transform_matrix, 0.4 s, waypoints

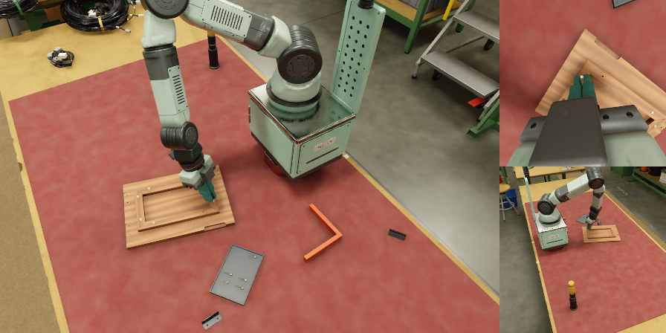R 330 37 817, -15 27 -95, 87 49 1, 6. Camera 552 655 1690, -33 -57 -76, -86 51 -1
matrix: -0.472 0.869 -0.148 0.330 0.826 0.495 0.270 0.037 0.308 0.006 -0.951 0.817; gripper: 0.006

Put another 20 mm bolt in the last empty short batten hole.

matrix: -0.474 0.869 -0.144 0.331 0.827 0.495 0.267 0.035 0.303 0.008 -0.953 0.816; gripper: 0.000
